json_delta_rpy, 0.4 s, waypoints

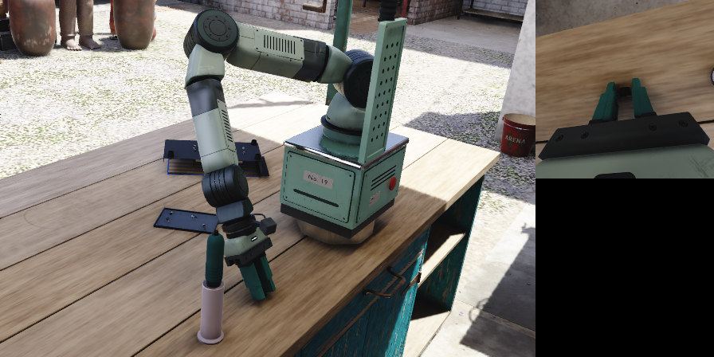R -45 382 782, -49 0 -87, 1 100 0, 26. Camera -594 1245 1478, 50 -77 -40, -82 -57 8

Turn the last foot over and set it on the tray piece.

{"arm": {"position": {"x": -8.0, "y": -0.5, "z": -2.4}, "rotation": {"roll": -0.1, "pitch": -26.4, "yaw": 0.3}}}
